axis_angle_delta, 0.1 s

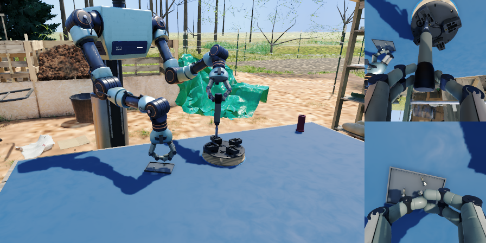R 551 -194 799, -1 12 -99, 69 72 8, 0, tips 0 -6 129, 12 5 130, -12 4 129. L 622 95 1025, 35 -49 -80, 82 58 0, 27, tips 0 22 145, 12 -21 146, -12 -22 146. Base. Camera 1229 -867 1289, -62 72 -32, 76 65 0

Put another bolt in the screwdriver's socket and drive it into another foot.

right position: 0.2 2.7 0.7; rotation: 0.68 0.19 -0.71 14.9; gripper: 0.1; thumb: 0.0 0.1 -0.1; index: 0.0 -0.1 -0.1; middle: 0.0 -0.1 -0.1
left position: 0.0 0.0 1.5; rotation: -0.95 0.25 -0.20 0.1; gripper: 1.2; thumb: 0.0 -2.2 -0.8; index: 0.0 1.7 -0.6; middle: 0.0 2.0 -0.8
base: 0.0 0.0 0.0
